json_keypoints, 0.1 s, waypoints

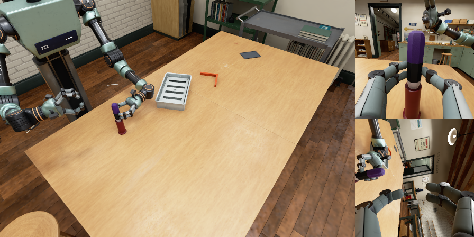R 584 -156 316, 35 94 4, 11 -8 99, 40, tips 0 -29 129, 12 28 131, -12 28 131. L 594 -21 133, 10 -99 4, -100 -10 0, 24, tips 0 20 145, 12 -21 146, -12 -21 146. Base. Camera 1319 -386 877, -45 52 -72, 76 65 -1
{"right": {"points": [541.6, -267.8, 311.3, 580.3, -153.1, 286.2, 587.0, -158.0, 345.7], "thumb": [0.0, -29.2, 129.2], "index": [11.5, 27.9, 130.5], "middle": [-11.5, 28.1, 130.7]}, "left": {"points": [581.9, 98.8, 128.6, 571.6, -22.7, 133.2, 615.6, -18.4, 133.1], "thumb": [0.0, 20.3, 145.5], "index": [11.5, -20.8, 146.2], "middle": [-11.5, -21.0, 145.7]}, "base": [0.0, 0.0, 0.000]}

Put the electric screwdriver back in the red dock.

{"right": {"points": [541.7, -267.8, 311.3, 580.3, -153.0, 285.4, 587.1, -158.0, 346.4], "thumb": [0.0, -29.4, 130.1], "middle": [-11.5, 28.2, 130.6]}, "left": {"points": [581.9, 98.6, 127.7, 578.9, -22.2, 132.4, 608.1, -19.3, 132.3], "thumb": [0.0, 10.8, 142.0], "index": [11.5, -13.3, 143.7], "middle": [-11.5, -14.1, 143.2]}, "base": [-0.1, 0.1, 0.000]}
